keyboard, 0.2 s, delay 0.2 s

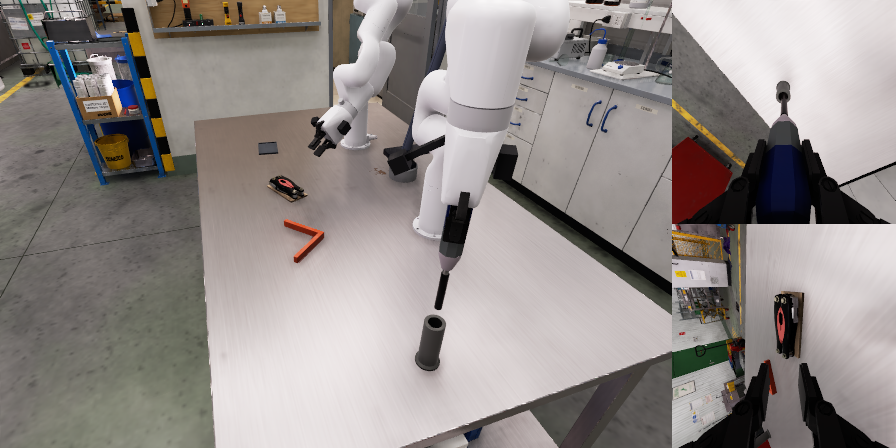R -62 522 1242, -61 58 -54, 44 81 38, 30. L 179 316 476, 0 100 1, 28 -1 96, 34. Camera 645, 0 56 83, 100 0 0

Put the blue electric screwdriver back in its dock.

L> d1 f3 x34
